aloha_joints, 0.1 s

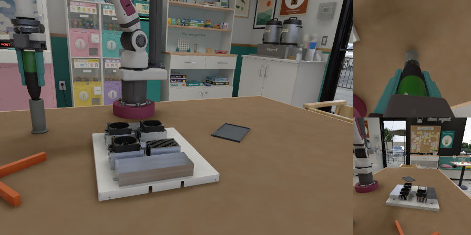R joints 70 20 111 -16 58 -60, 119 -342 159, 0 0 -100, -44 -90 0, 37. Camera 949 -277 298, -85 43 -30, 43 90 5
[1.230, 0.345, 1.936, -0.273, 1.008, -1.043, 0.46]

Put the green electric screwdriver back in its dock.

[1.228, 0.350, 1.945, -0.267, 0.989, -1.035, 0.34]
